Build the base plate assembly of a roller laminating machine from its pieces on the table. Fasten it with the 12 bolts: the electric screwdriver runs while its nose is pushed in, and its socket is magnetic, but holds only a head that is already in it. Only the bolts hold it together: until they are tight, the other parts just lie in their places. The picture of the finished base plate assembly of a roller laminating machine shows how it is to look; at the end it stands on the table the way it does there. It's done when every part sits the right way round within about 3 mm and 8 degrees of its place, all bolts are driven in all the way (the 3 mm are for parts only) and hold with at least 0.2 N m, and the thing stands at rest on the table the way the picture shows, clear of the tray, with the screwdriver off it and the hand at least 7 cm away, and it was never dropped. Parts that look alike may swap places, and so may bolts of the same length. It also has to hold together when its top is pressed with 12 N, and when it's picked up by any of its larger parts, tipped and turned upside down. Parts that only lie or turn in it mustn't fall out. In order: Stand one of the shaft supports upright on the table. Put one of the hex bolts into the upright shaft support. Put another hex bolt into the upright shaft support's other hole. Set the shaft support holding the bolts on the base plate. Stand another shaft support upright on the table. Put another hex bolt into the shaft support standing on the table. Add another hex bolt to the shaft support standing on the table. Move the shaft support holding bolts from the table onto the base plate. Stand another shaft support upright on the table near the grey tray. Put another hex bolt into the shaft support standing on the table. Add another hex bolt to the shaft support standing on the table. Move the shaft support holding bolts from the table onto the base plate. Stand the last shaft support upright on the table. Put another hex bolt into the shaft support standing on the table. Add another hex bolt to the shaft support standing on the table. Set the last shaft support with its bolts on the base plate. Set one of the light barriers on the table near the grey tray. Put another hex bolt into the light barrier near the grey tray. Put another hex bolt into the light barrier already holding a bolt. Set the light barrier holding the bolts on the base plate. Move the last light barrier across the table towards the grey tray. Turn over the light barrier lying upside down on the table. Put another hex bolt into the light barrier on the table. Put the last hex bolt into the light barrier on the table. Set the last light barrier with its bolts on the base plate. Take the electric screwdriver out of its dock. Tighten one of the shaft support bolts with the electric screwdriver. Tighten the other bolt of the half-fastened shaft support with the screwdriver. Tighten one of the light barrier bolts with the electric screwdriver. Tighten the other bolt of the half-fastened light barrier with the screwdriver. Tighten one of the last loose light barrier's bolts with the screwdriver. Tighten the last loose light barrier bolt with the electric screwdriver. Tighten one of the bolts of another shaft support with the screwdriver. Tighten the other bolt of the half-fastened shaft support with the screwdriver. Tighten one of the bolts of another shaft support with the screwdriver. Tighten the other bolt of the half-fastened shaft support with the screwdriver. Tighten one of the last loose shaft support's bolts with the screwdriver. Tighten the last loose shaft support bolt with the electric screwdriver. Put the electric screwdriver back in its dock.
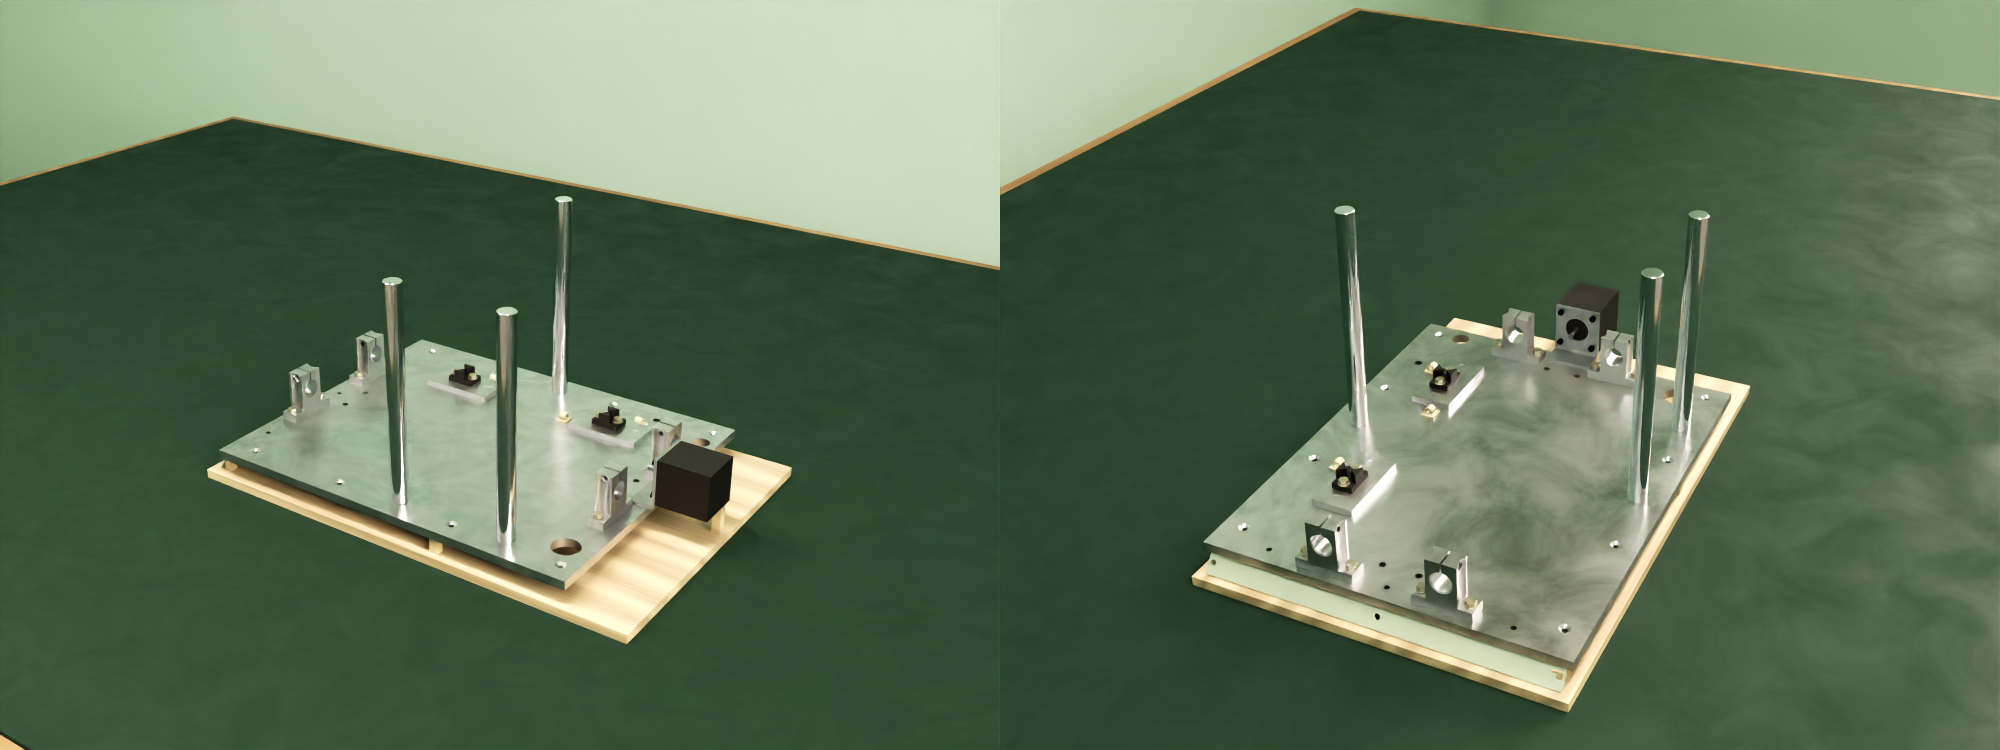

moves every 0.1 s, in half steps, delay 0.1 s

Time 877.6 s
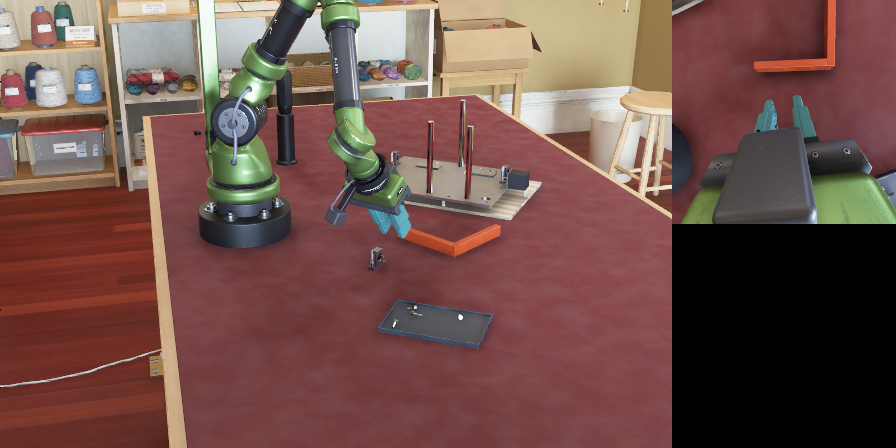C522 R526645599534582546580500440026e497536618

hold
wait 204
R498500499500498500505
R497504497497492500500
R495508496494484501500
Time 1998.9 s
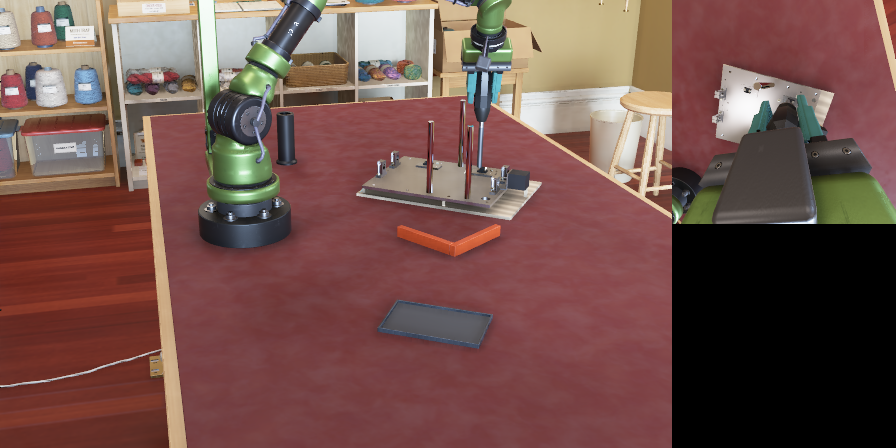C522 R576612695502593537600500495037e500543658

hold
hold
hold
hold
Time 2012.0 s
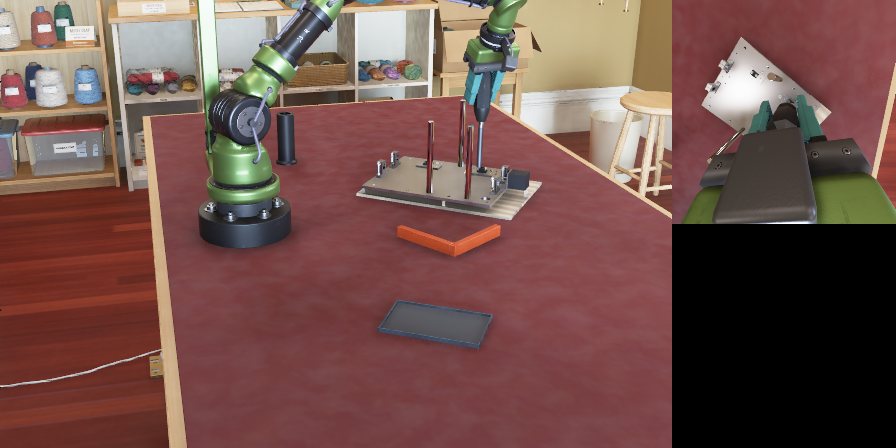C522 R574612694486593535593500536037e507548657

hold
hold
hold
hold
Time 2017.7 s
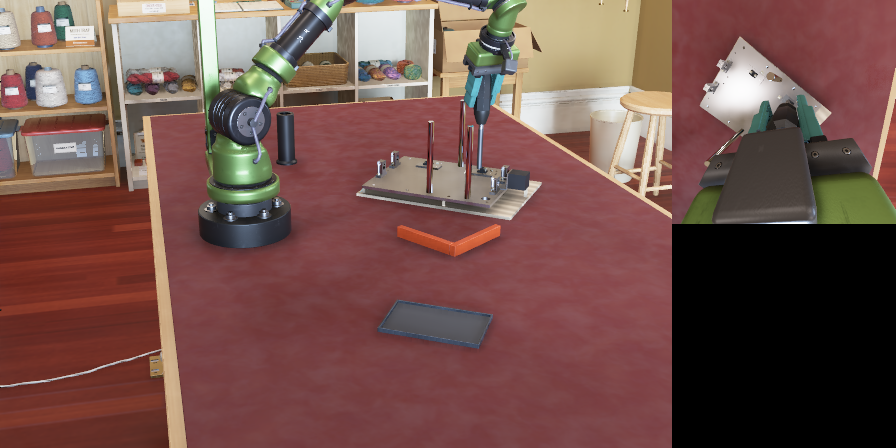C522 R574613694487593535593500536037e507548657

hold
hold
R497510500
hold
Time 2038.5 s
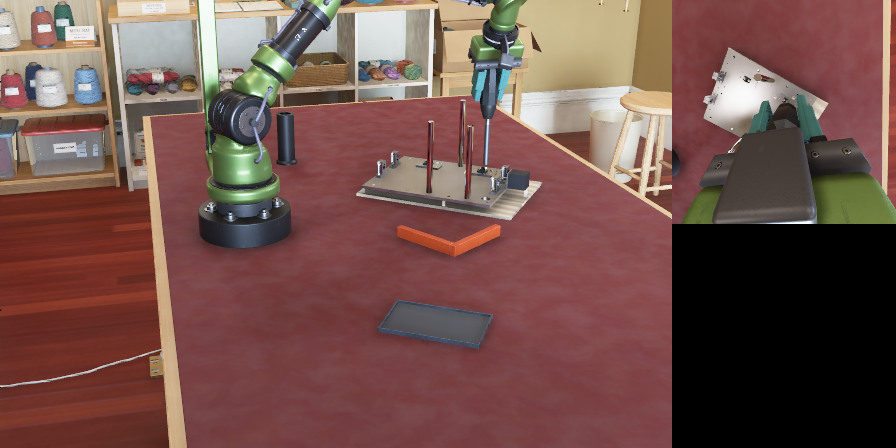C522 R578611693493592538598499520037e506548659

hold
R500500500
R500500500
R500502500
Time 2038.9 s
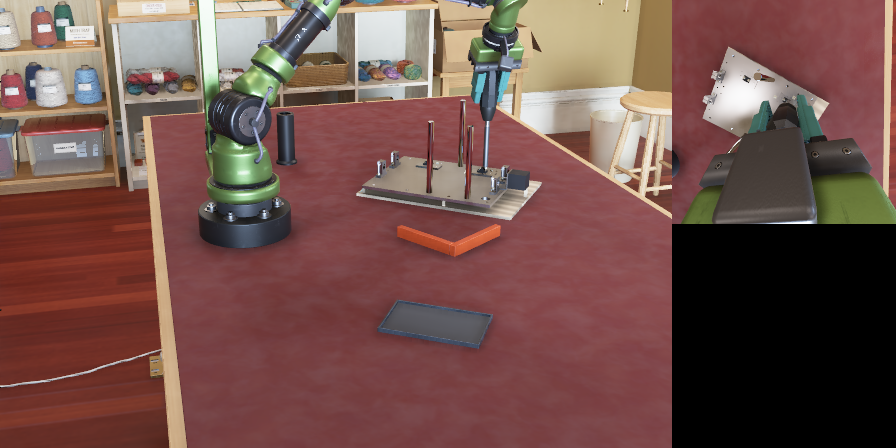C522 R578611693493592538598499520037e506548659

hold
R499500502
hold
R500500500
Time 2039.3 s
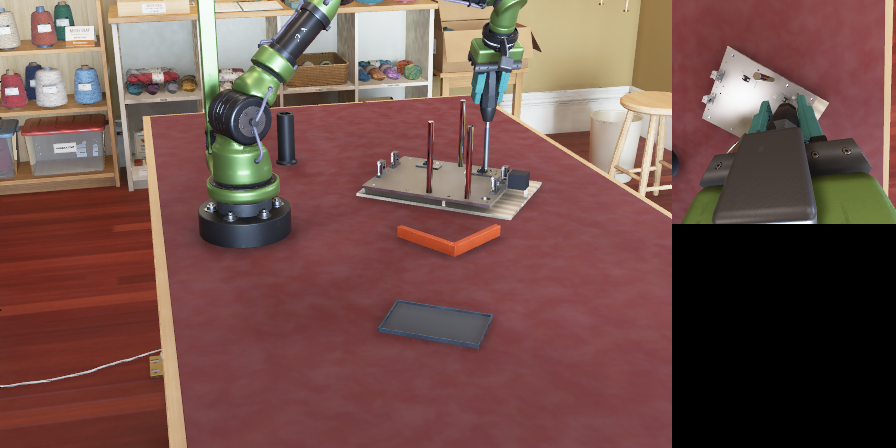C522 R578612693493593537598499520037e506548659

hold
R501500498
hold
hold
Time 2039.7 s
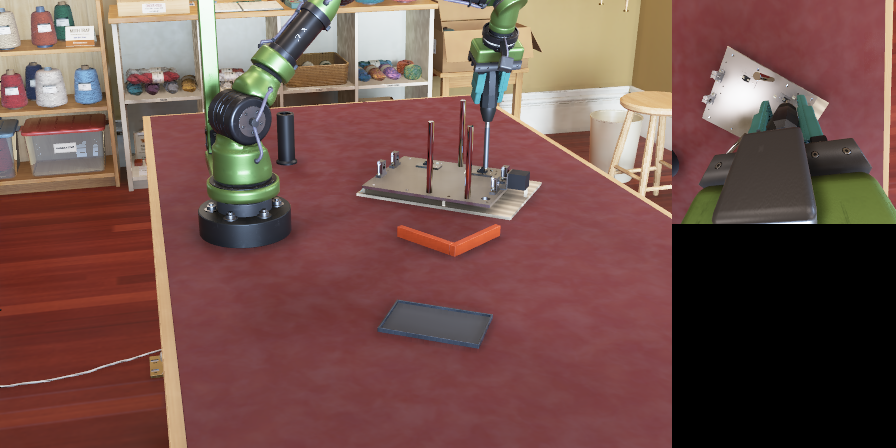C522 R578612693493592537598500520037e506548659

R501500498
hold
hold
R500500497
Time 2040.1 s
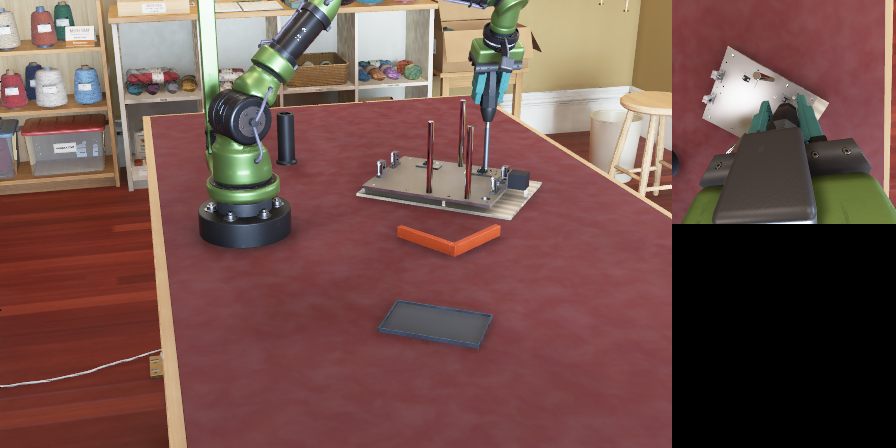C522 R578612693493592538598500520037e506548659

hold
hold
R502500501
R502500501
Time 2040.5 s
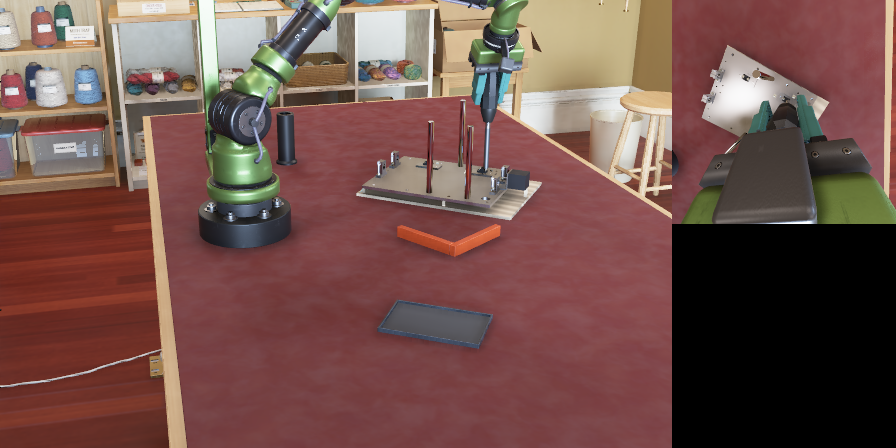C522 R578612693493592538598500520037e506548659

R500500500
hold
hold
hold
hold
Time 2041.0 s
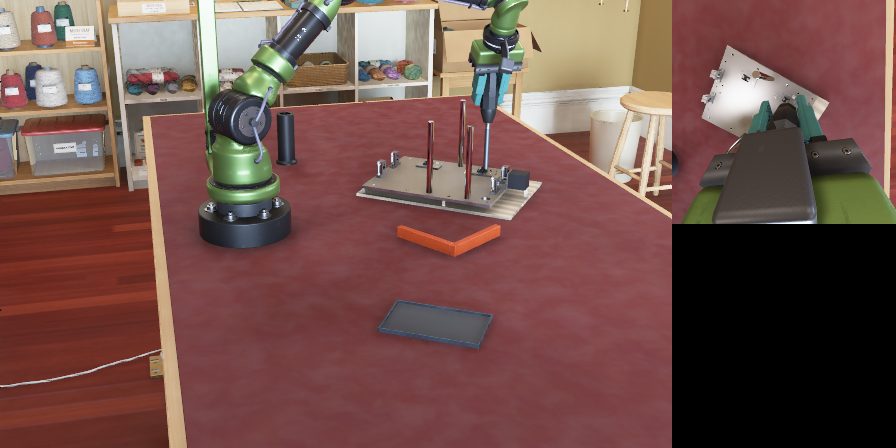C522 R578612693493592538598500520037e506548659

hold
hold
hold
hold
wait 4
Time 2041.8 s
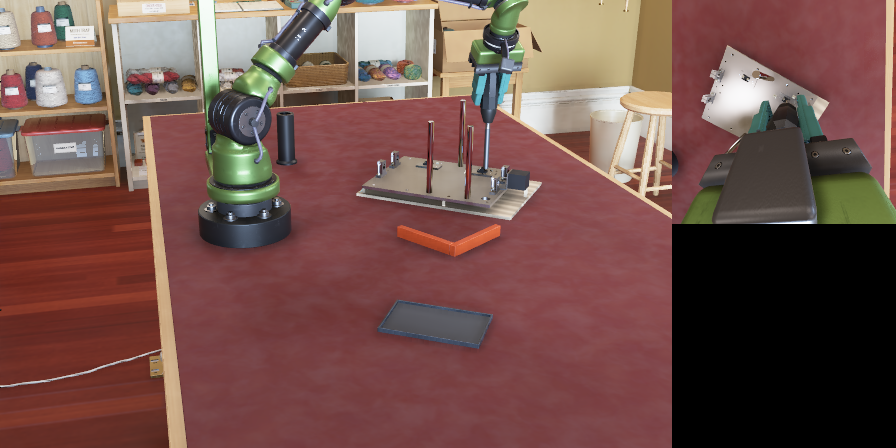C522 R578612693493592538598500520037e506548659

hold
hold
hold
hold
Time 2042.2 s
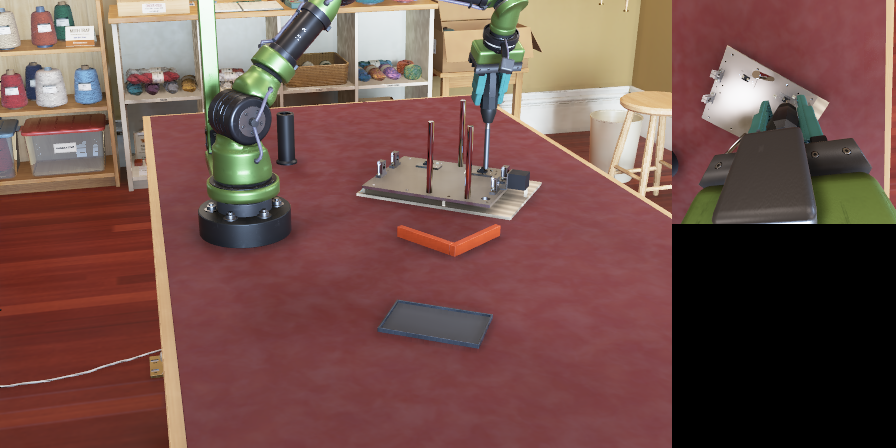C522 R578612693493592538598500520037e506548659

hold
hold
hold
hold
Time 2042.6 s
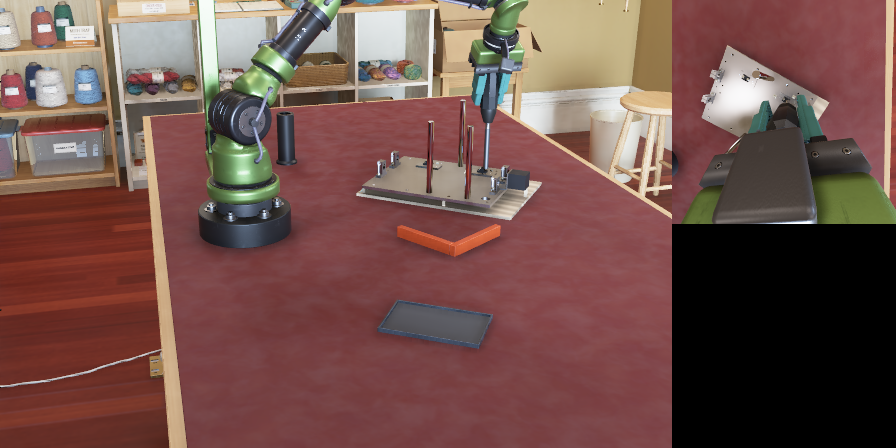C522 R578612693493592538598500520037e506548659

hold
hold
hold
hold
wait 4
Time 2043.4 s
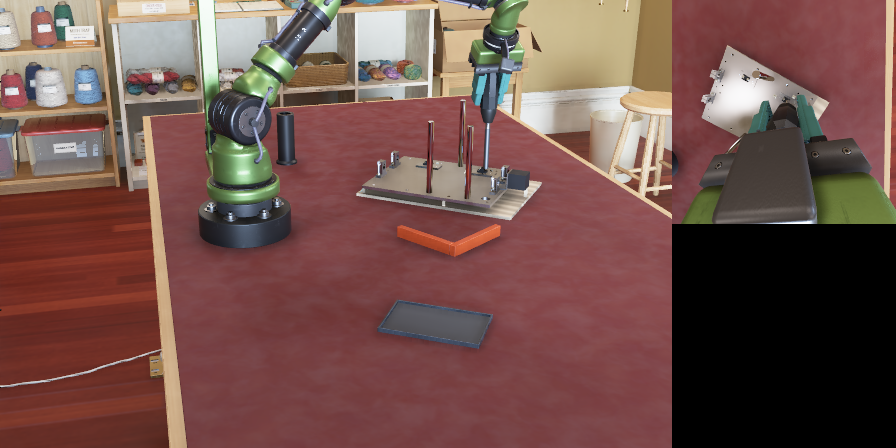C522 R578612693493592538598500520037e506548659

hold
hold
hold
hold
hold
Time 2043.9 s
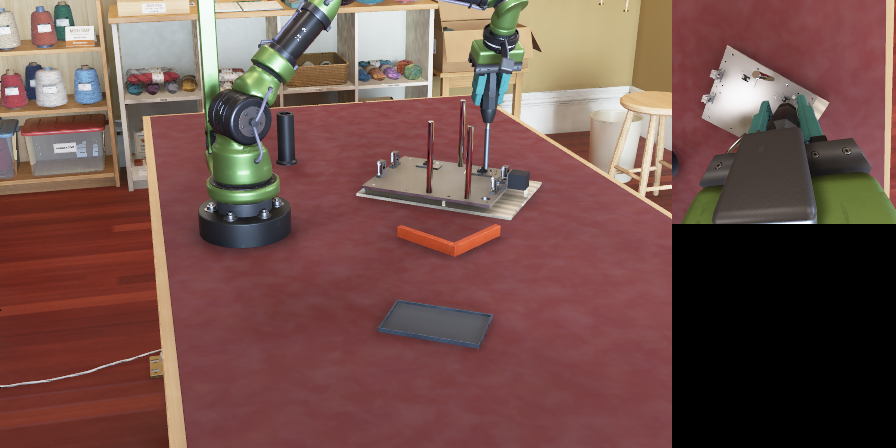C522 R578612693493592538598500520037e506548659

hold
hold
hold
hold
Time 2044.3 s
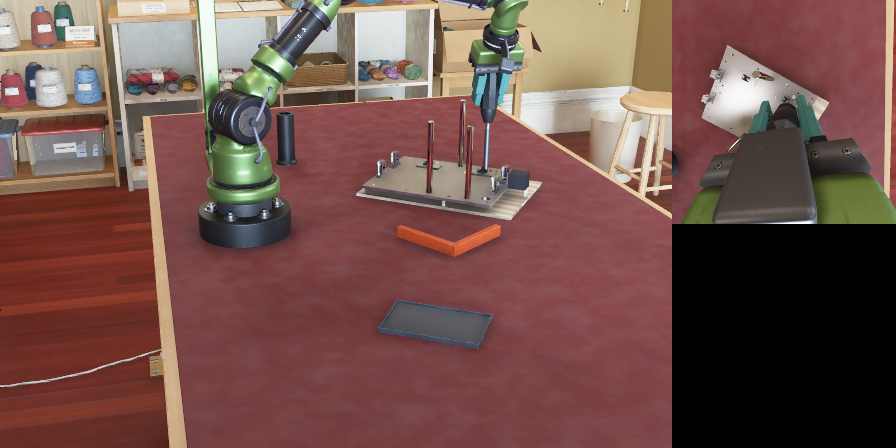C522 R578612693493592538598500520037e506548659

hold
hold
hold
hold
hold
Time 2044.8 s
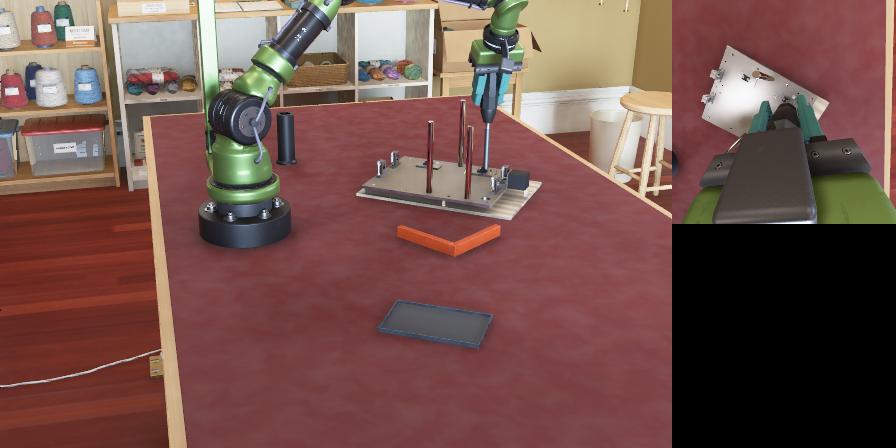C522 R578612693493592538598500520037e506548659

hold
hold
hold
hold
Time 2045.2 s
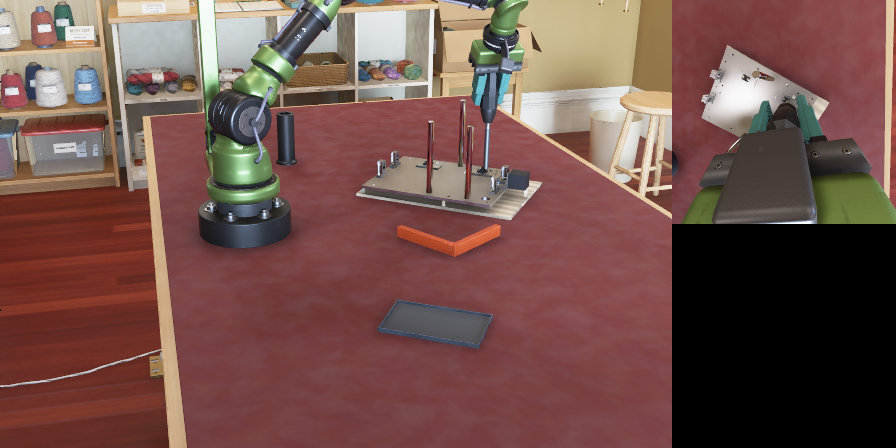C522 R578612693493592538598500520037e506548659

hold
hold
hold
hold
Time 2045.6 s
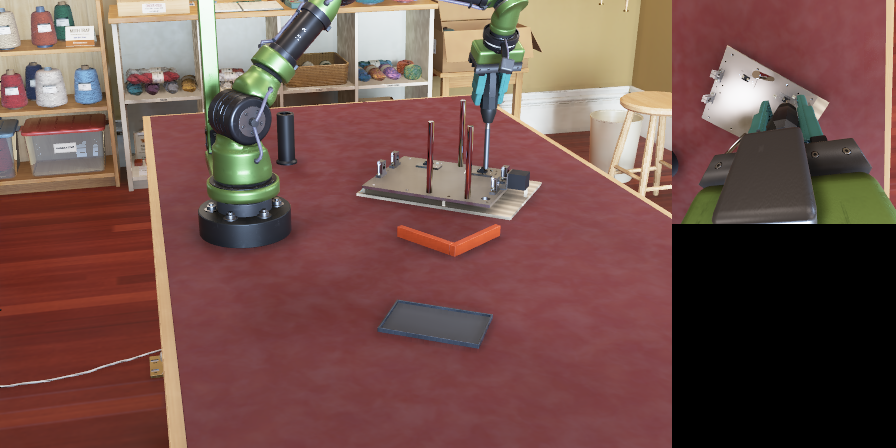C522 R578612693493592538598500520037e506548659

hold
hold
hold
hold
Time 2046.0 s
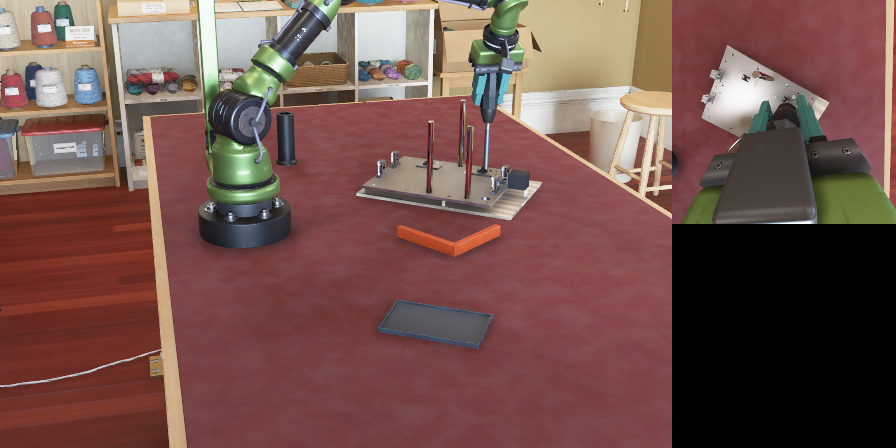C522 R578612693493592538598500520037e506548659

hold
hold
hold
hold
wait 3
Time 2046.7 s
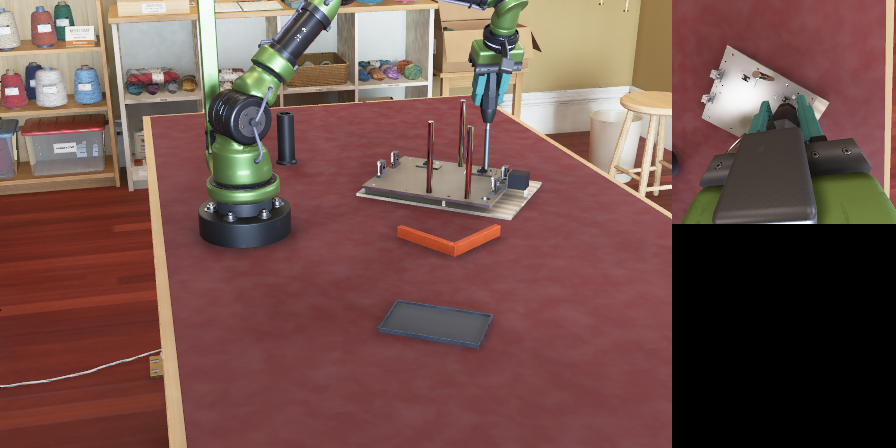C522 R578612693493592538598500520037e506548659

hold
hold
hold
hold
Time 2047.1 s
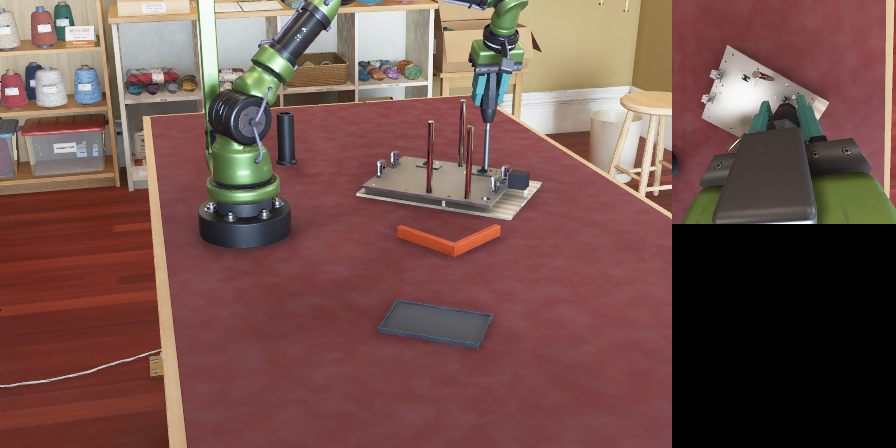C522 R578612693493592538598500520037e506548659

hold
hold
hold
hold
hold
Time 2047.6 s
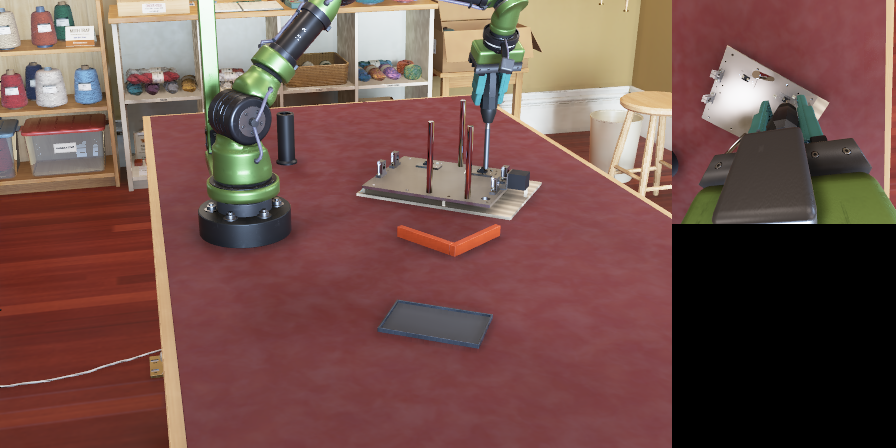C522 R578612693493592538598500520037e506548659

hold
hold
hold
hold
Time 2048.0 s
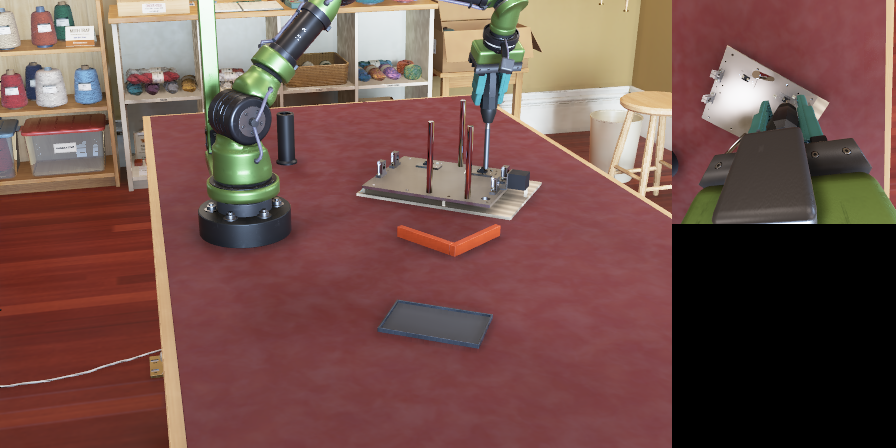C522 R578612693493592538598500520037e506548659

hold
hold
hold
hold
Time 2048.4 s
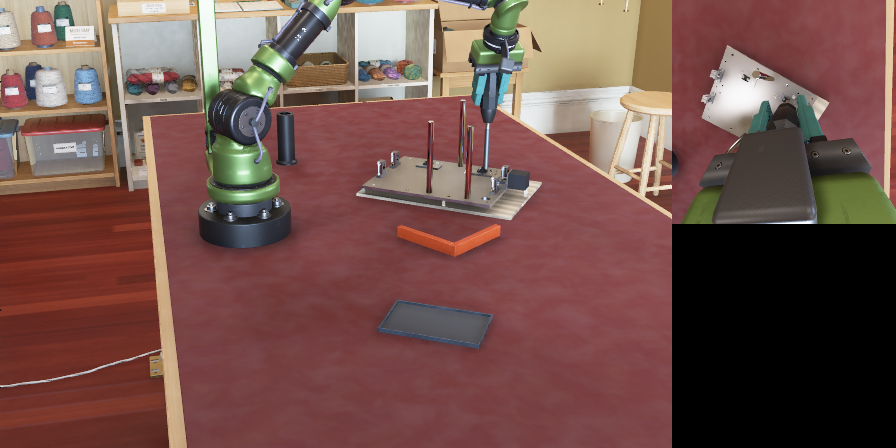C522 R578612693493592538598500520037e506548659

hold
R500502500
R500506500
R500508500
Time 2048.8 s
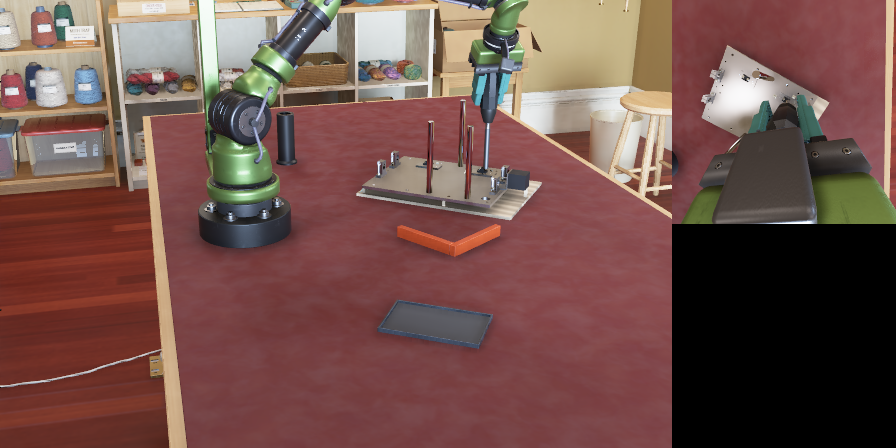C522 R578612693493592538598500520037e506548659

hold
R500508500
hold
R500508500
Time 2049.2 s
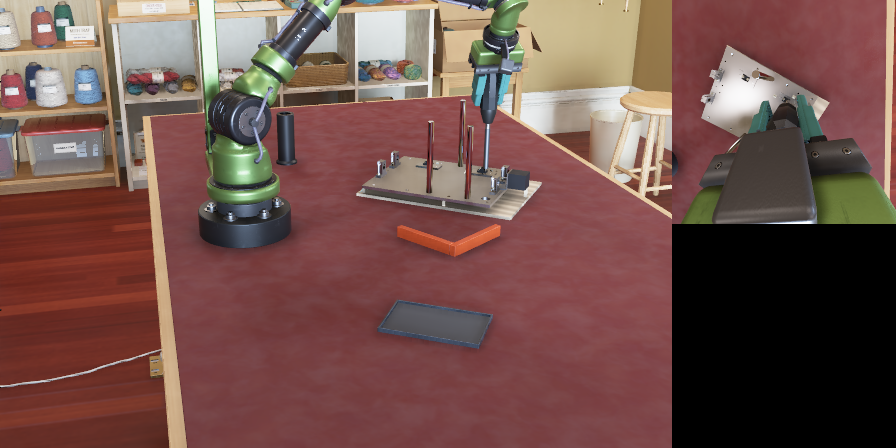C522 R578613693493592538598500520037e506548659

hold
R500508500
hold
R500510500
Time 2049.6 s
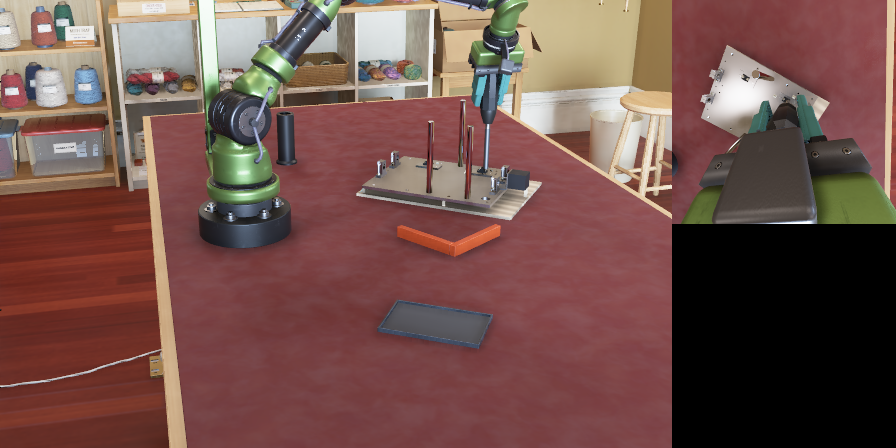C522 R578613693493592538598500520037e506548659

hold
hold
hold
hold
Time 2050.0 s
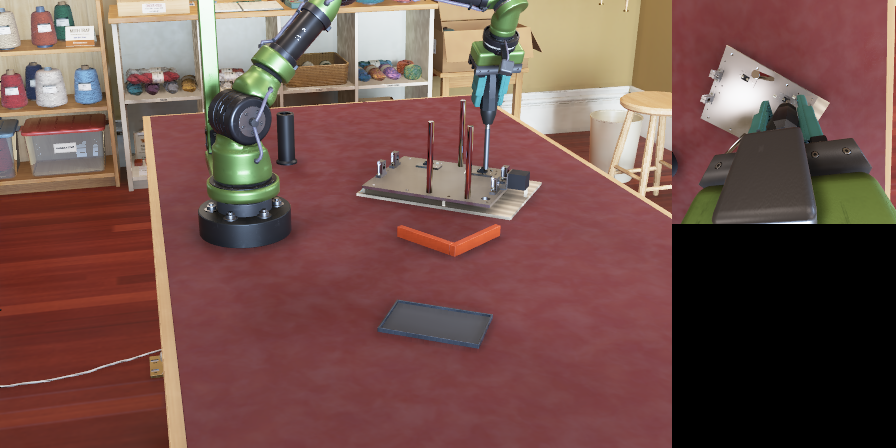C522 R578613693493592538598500520037e506548659

hold
R500510500
hold
R500508500
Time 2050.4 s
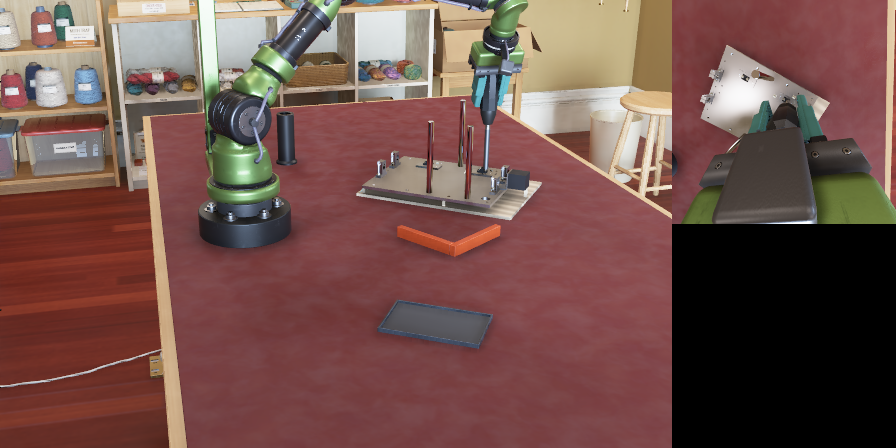C522 R578613693493592538598500520037e506548659

hold
R500508500
hold
hold
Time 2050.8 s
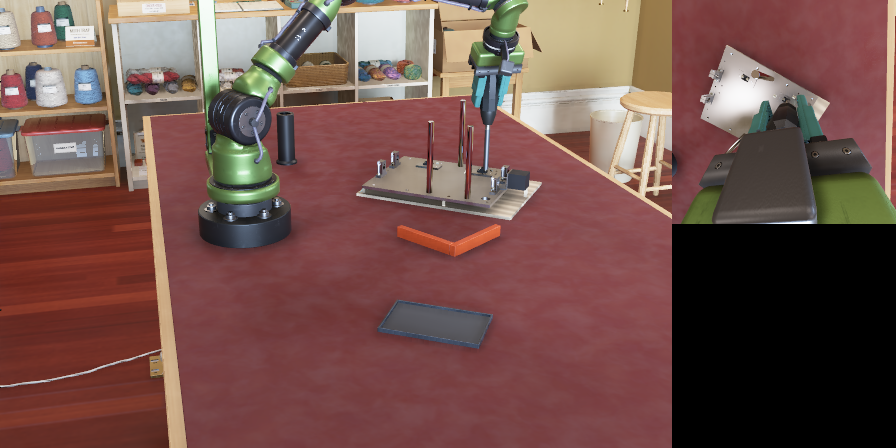C522 R578613693493592538598500520037e506548659

R500510500
hold
hold
hold
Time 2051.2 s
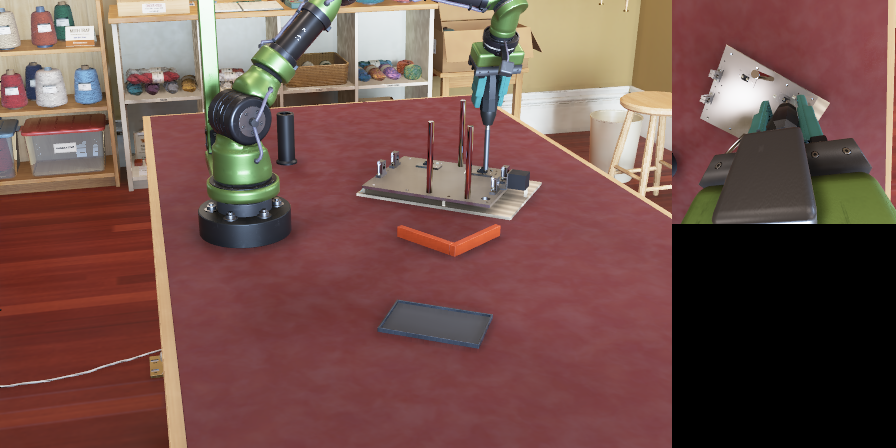C522 R578613693493592538598500520037e506548659

hold
hold
hold
hold
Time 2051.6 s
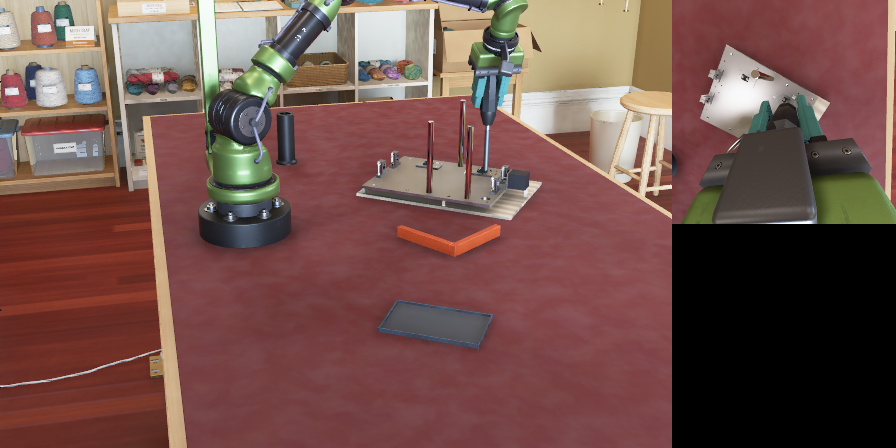C522 R578613693493592538598500520037e506548659

R500510500
hold
hold
hold
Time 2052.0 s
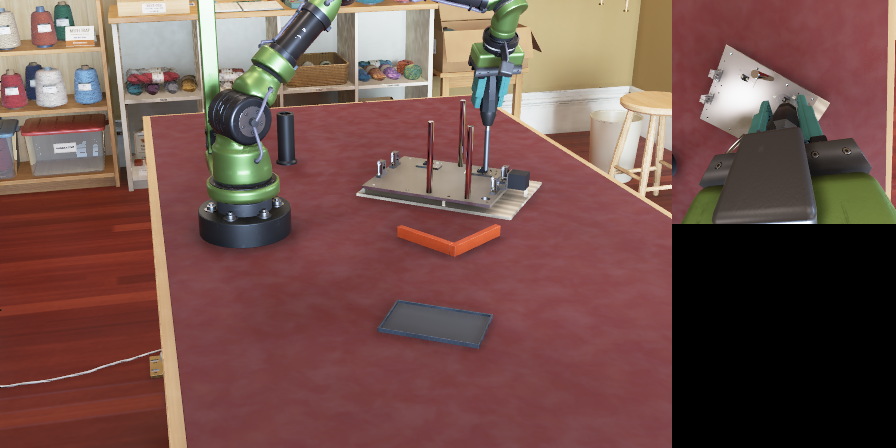C522 R578614693493592538598500520037e506549659

hold
hold
R500510500
hold
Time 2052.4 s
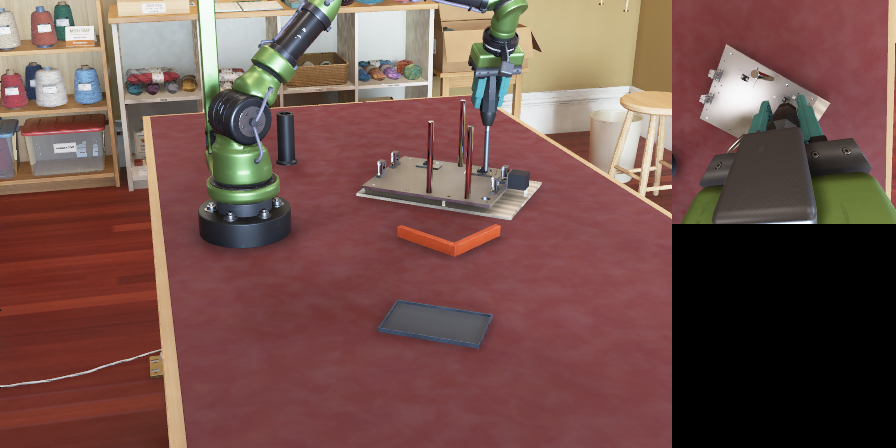C522 R578614693493592538598500520037e506549659

hold
hold
hold
R500510500
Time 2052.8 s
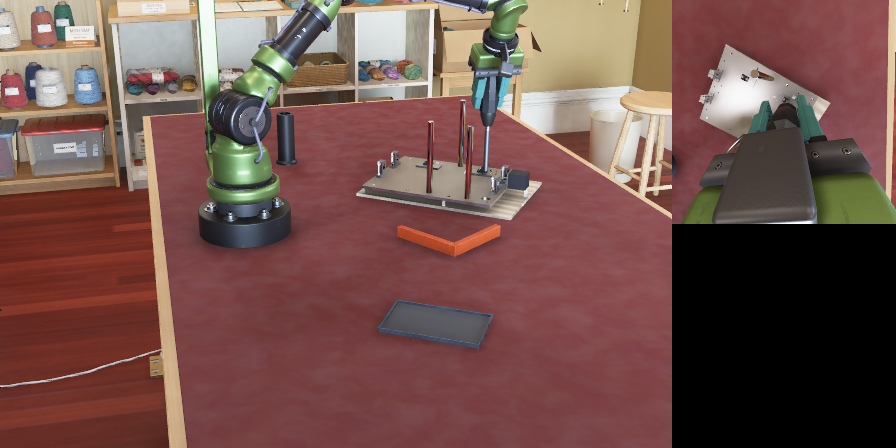C522 R578614693493592538598500520037e506549659

hold
hold
hold
R500510500
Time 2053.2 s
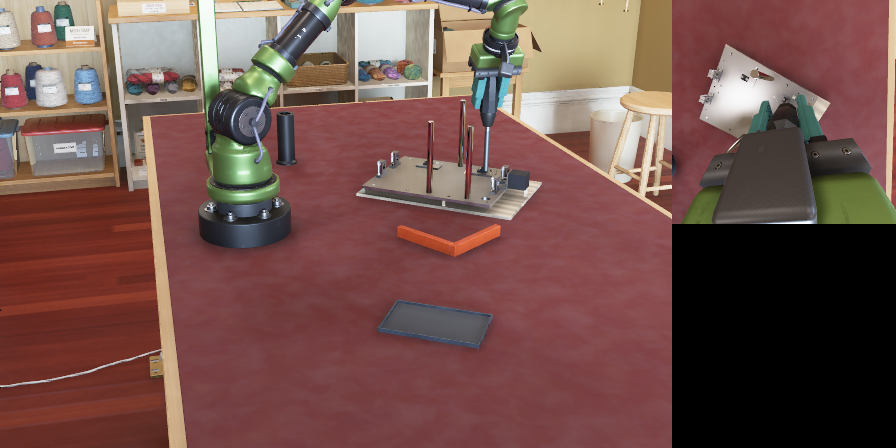C522 R578614693493592538598500520037e506549659

hold
hold
hold
hold
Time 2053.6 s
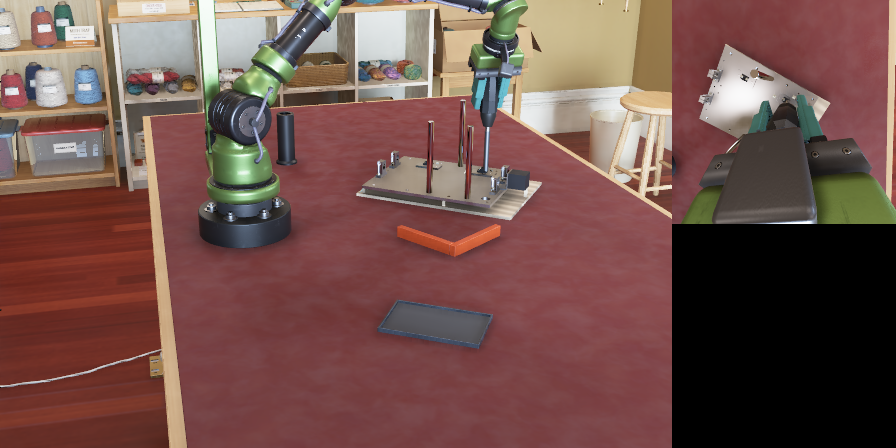C522 R578614693493592538598500521037e506549659

hold
hold
hold
hold
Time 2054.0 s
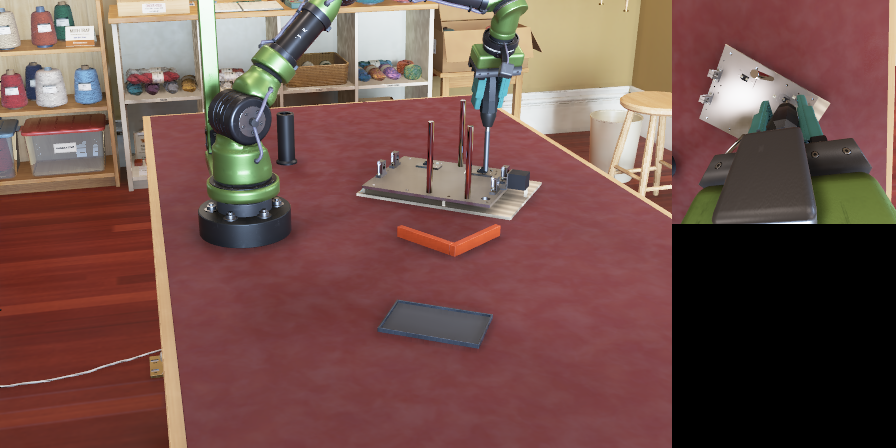C522 R578614693493592538598500520037e506549659

hold
hold
hold
R502504501
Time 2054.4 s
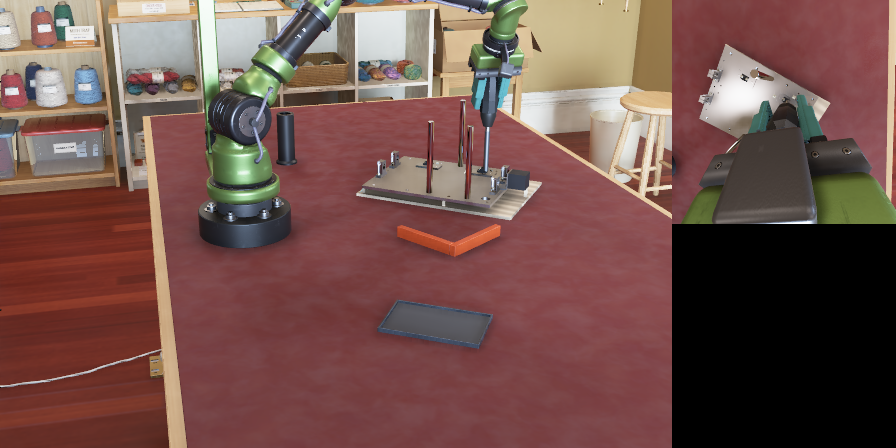C522 R578614693493592538598500520037e506549659

R502500501
R500492500
R498482499
R504470493500498500500
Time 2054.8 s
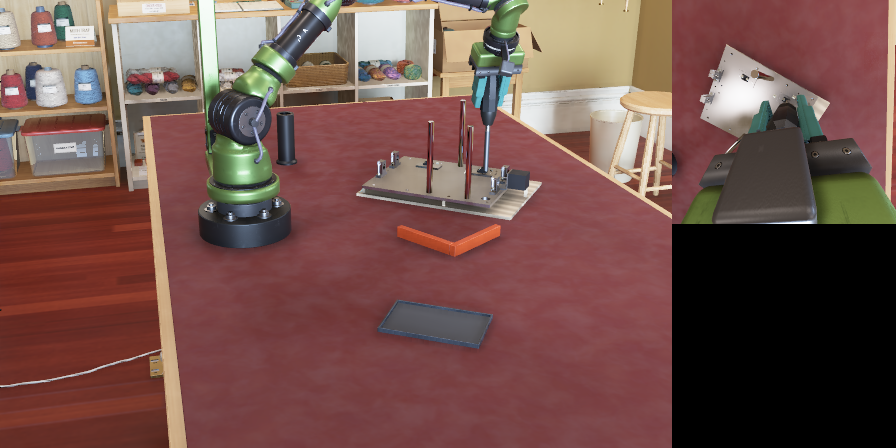C522 R578613693493592538598500520037e506548659

R510462482500494500500
R516468464500490500500
R519476451500486500500
R520486447501486498500
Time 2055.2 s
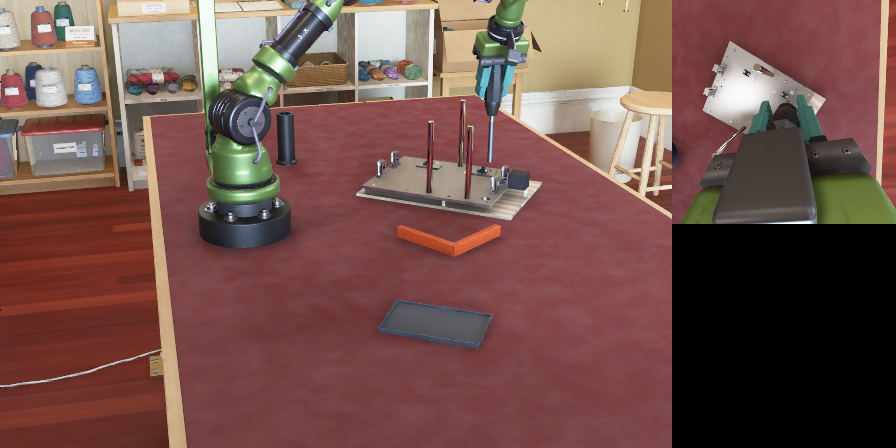C522 R581606686490592537596500526037e510549655

R518494450501486498500
R512498466502490501500
R505500484
R502500494
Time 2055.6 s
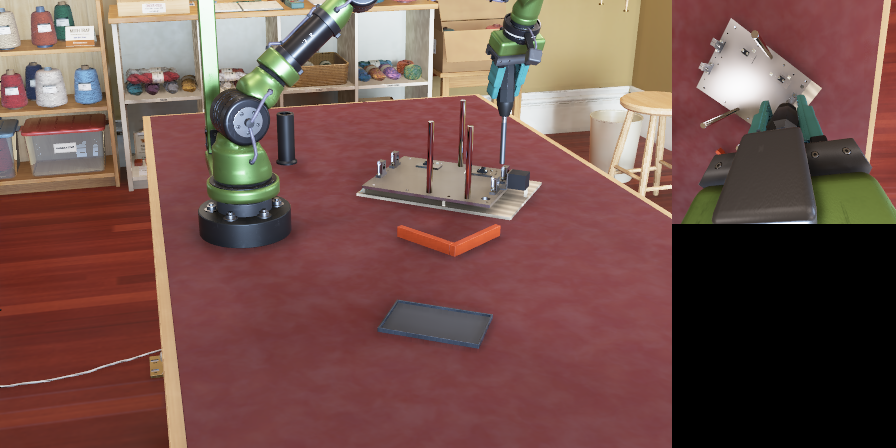C522 R584606678487592537594500533037e513551651

hold
hold
hold
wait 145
R503500503
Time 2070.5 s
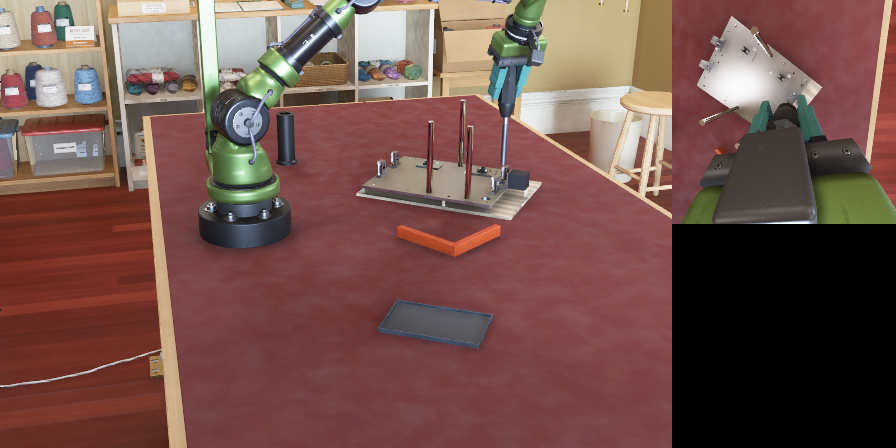C522 R584606678487592537594500533037e513551651

R505502504
R507504504
R507502504
R504504501
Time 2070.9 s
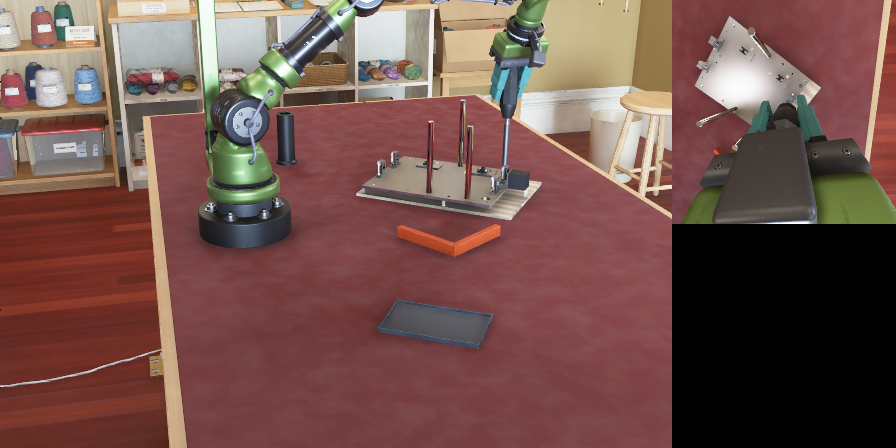C522 R585606679487592537594500533037e515553651

R500506500
R500506500
hold
R501500498
